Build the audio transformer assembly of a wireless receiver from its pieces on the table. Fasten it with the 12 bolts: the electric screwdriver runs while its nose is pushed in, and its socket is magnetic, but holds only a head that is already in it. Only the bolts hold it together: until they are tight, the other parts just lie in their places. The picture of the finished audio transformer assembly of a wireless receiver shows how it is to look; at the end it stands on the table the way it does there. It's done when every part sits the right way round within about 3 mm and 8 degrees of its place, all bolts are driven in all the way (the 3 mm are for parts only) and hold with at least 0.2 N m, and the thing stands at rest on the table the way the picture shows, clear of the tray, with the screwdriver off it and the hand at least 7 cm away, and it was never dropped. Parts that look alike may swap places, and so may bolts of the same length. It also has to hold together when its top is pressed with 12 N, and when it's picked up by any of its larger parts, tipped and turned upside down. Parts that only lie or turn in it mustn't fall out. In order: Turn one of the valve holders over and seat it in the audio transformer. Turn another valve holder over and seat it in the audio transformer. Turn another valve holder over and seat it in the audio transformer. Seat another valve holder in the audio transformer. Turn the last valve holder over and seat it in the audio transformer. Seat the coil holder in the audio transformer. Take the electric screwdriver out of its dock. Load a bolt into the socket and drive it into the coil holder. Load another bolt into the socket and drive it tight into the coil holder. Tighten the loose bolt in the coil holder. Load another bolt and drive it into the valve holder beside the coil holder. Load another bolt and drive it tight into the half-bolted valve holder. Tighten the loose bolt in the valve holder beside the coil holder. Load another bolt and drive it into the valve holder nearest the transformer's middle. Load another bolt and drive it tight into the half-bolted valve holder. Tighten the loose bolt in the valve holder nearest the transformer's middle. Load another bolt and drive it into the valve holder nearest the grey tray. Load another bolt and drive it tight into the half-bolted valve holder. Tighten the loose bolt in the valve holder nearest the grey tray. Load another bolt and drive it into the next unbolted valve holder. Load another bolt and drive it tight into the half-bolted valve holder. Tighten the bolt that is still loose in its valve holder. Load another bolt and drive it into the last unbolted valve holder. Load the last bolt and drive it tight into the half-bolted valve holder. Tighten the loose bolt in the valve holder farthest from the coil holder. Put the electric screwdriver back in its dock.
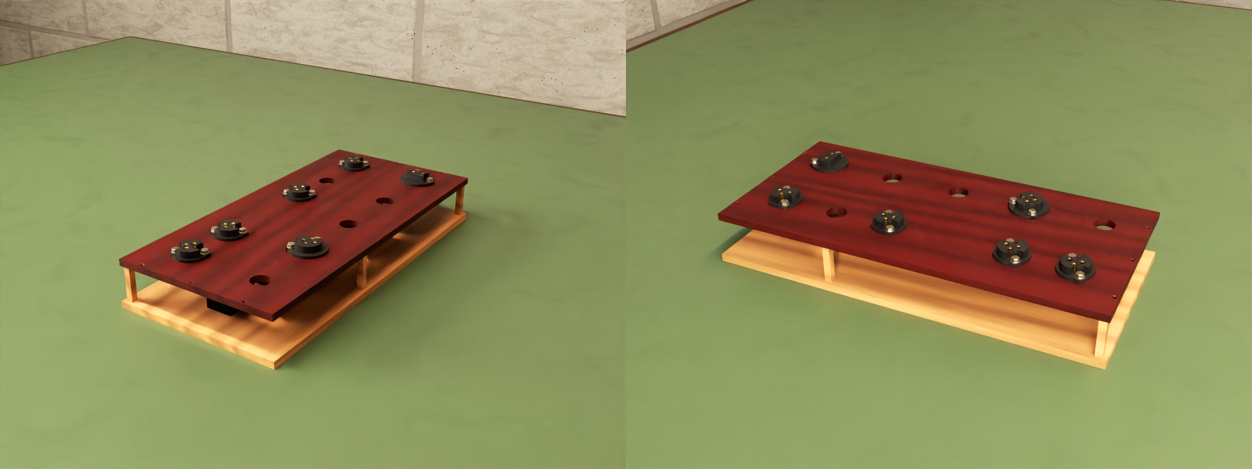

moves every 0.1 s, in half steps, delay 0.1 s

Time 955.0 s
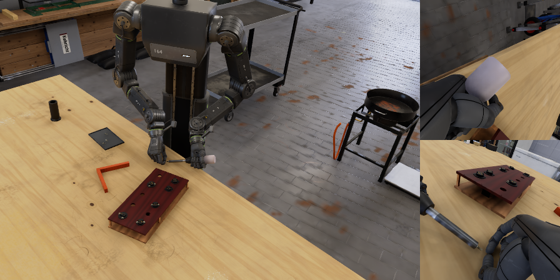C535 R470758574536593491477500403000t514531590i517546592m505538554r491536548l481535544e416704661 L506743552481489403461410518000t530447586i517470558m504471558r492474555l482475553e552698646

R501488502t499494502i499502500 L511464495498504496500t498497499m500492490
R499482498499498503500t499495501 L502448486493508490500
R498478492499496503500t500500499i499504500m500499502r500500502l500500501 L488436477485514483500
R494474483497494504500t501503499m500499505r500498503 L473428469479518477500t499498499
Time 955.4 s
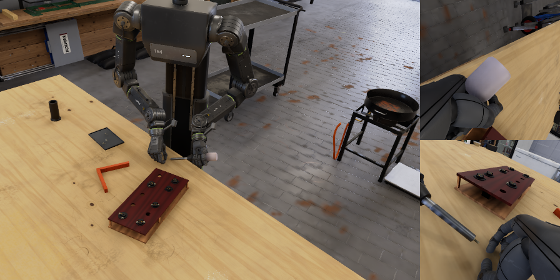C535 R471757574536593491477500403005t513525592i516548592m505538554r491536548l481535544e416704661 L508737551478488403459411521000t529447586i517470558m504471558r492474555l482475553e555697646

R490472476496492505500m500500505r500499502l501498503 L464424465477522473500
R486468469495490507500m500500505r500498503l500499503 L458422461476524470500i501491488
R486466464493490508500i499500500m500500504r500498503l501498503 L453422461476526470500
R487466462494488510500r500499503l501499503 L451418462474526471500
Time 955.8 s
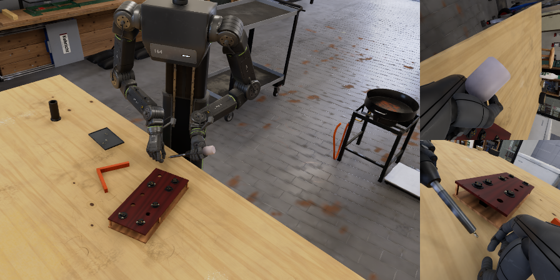C535 R470753571534594491480498402003t514528591i516550592m505537559r492534551l482534546e414704658 L503727546467481408451420534000t529447587i517470558m504471558r492474555l482475553e557698641

R489466461492488511500 L450416465474526471500
R488466459492488511500 L450414465474526471500l499492486
R488468459491488509500r500501501l500500501e477498456 L453416461473526469500m500491491
R488468459493488508500 L453424461473526469500t499497498
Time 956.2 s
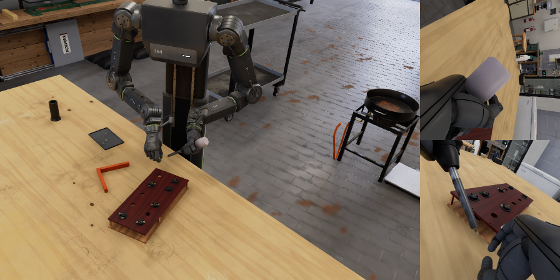C535 R467747564529595489488492401003t514528591i515551592m505537562r492533554l483532549e411704652 L493711539448475419445438555000t529447587i517470558m504471558r492474555l482475553e558699633

R490468458493488508500 L455438460474526471500r500491488
R490466458494488510500r500500501 L456460462476526470500
R490466458492488511500 L457478464476526470500t499496497m500492490l500492485
R488468459492488511500 L458492466476526470500
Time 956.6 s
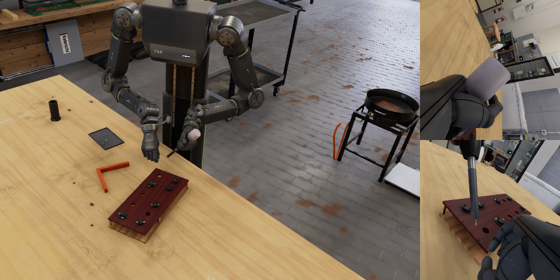C535 R465742556524596487496488401003t514528591i515551592m505537562r492534555l482532550e408703644 L485700532432474432445457572000t529447586i517469559m505471559r493474555l482475553e559699623

R486474460492488511500 L459498465475524468500
R485482458492488511500 L458500463475524468500r499491488
R486488455491486509500 L458500461475526468500t498496498
R483494455491486509500 L457500459476526470500
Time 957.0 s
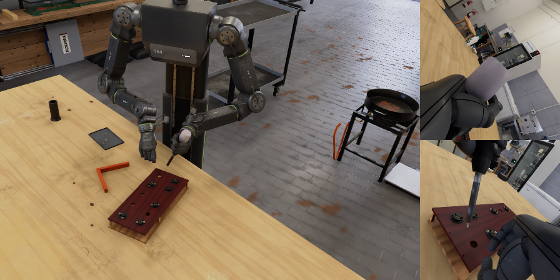C535 R463737550520597485503484401003t514528591i515551592m505537562r492534556l482532550e405702637 L478699527420477444449476583000t529446585i517469558m505471559r493475555l482475553e559699613

R483496455492486511500 L457500459476526470500
R481496454492486511500 L458500463477524469500t499498499r498491489
R481494454492486511500 L463504467479522472500t500499500
R482494453492486511500 L471510474484518477500
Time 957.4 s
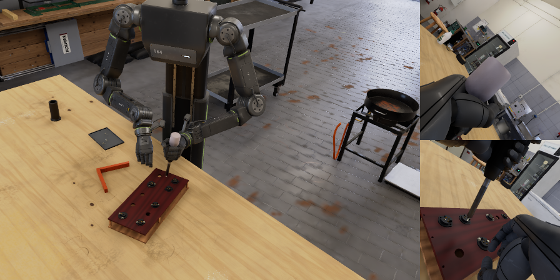C535 R460737540515597482513480403003t514528591i515551592m505537562r492534556l482532550e403700630 L469699520409485462461500592000t529446586i517469558m505471559r493475555l482475553e557697602

R484494452490488512500 L480516483489514483500
R488494455490488512500 L489522492
R491494460491488509500 L496526497t499498498
R492496468495490507500 L498524501t499497498
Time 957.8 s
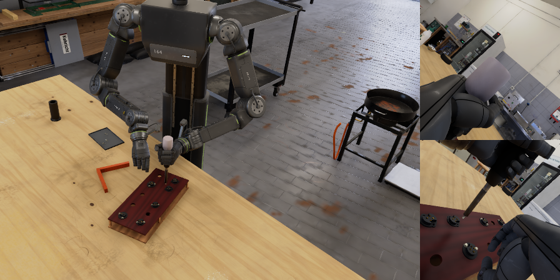C535 R457736532510597478522476405003t514528591i515551592m505537562r492534556l482532550e401698623 L464702516405492471470511595000t530447587i517470558m505471559r492475555l482475553e556695595

R493496477496492505500e491486473 L500518500t498497498
R496498488497496504500
R498498496 L501502502499500498500t498497498r499490489
Lt499496498
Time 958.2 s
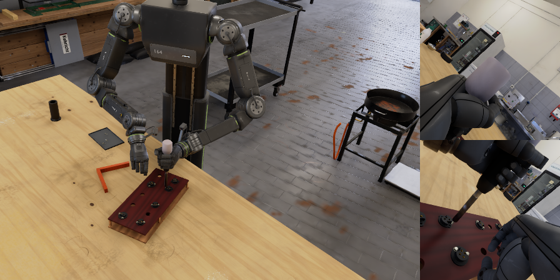C535 R456736527507597476528475407003t514528591i515551592m505537562r492534556l482532550e400696619 L464706516404493471471511595000t529446586i517470558m505471559r492475555l482475553e556695593

Lt499497498
Lt500498499
Lt500499499
Ll500492484
Lt499498499
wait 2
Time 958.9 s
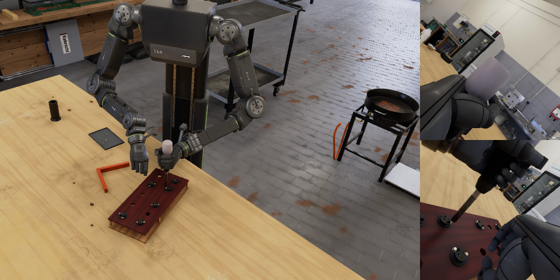C535 R456735527507597475528475407003t514528591i515551592m505537562r492534556l482532550e400695618 L464706516404493471471512595000t530447586i517470558m505471559r493474555l482475553e556695593

Lt498497499
hold
Lt498496498
Lt499497498
Lt500498499
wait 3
Lt499498498
Lm499492489
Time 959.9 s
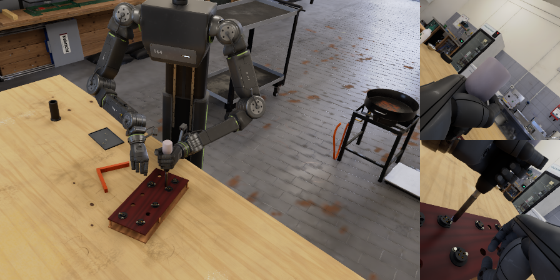C535 R456735527507597475528475407003t514528591i515551592m505537562r492534556l482532550e400695618 L464706516404493471471512595000t530447587i517470558m505471559r493474555l482475553e556695593

Lt498497498
L499500503
L498504505
L496506506t499497498m500492490
Lt499496498
L497502504
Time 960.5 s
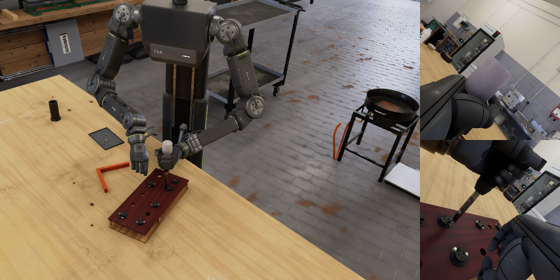C535 R456735527507597475528475407003t514528591i515551592m505537562r492534556l482532550e400695618 L464707517404493471471512595000t529446586i517470558m504471558r492475555l482475553e556695594

L499502503
hold
L500500504t498496498
hold
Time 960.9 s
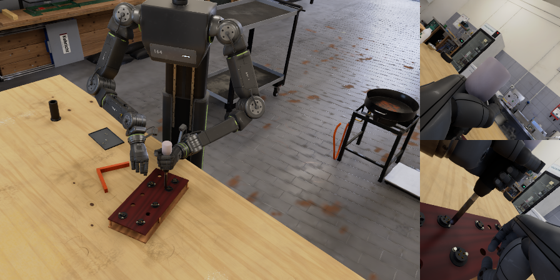C535 R456735527507597475528474407003t514528591i515551592m505537562r492534556l482532550e400695618 L464707517405493471471512595000t529446586i517469558m504471558r493475555l482475553e555695593

L500500504
Lt498495497i501491488
hold
hold
L502502504t499495497
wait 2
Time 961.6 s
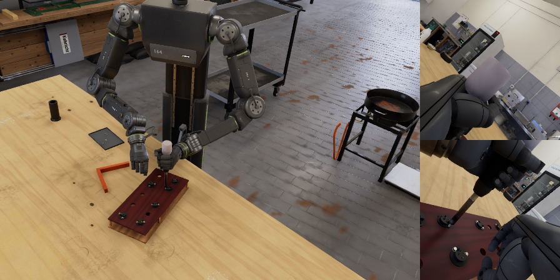C535 R456735527507597475528474407003t514528591i515551592m505537562r492534556l482532550e400695618 L464707517404493471471512595000t529446586i516469558m504471558r493474555l482475553e556695594

L499502503t499495496l501491485
hold
L498502501
hold
L500502500t498495497
L501502502
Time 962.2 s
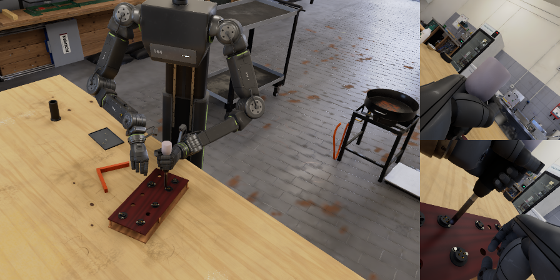C535 R456735527507597475528474407003t514528591i515551592m505537562r492534556l482532550e400695618 L464707517404493471471512595000t529445585i516469558m505471558r493474555l483475553e555695593

Ll500492485
hold
L501502502500500500500
Ll499492485
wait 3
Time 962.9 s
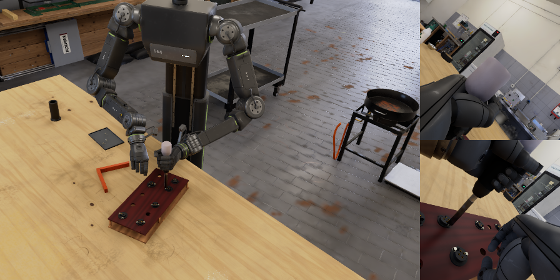C535 R456735527507597475528474407003t514528591i515551592m505537562r492534556l482532550e400695618 L464708517404494471471512595000t529445585i516469558m505471558r493474555l482475553e555695594

hold
Lm500491491
L499496503t499495498
L499492503
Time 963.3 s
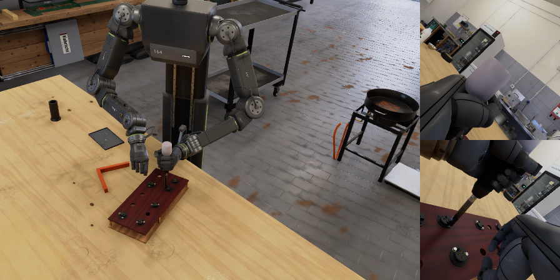C535 R456735527507597475528474407003t514528591i515551592m505537562r492534556l482532550e400695618 L464708517404493471471512595000t529445585i516469559m505471559r493474555l482475553e555695593

L499490503
hold
L499494503t498495496m500492490
hold
